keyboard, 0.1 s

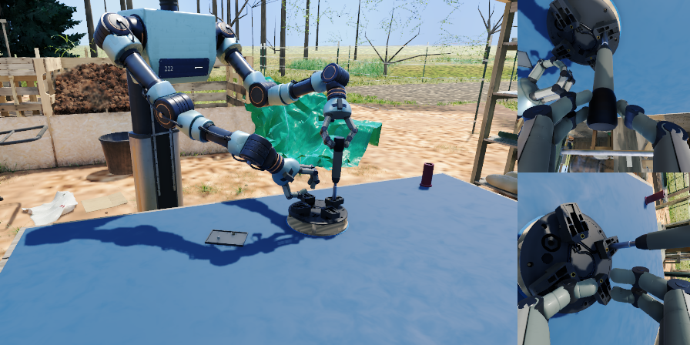R 160 404 1041, 71 62 33, 66 -75 1, 13, tips 0 -15 129, 12 15 130, -12 15 130. L 253 271 1097, -1 83 -55, 100 1 1, 27, tips 0 22 145, 12 -21 146, -12 -22 146. Base. Camera 1289, 0 32 95, 100 0 0

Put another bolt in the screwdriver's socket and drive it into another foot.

R> a12 f4 s3 k4 q4 x7 L> f2 x15
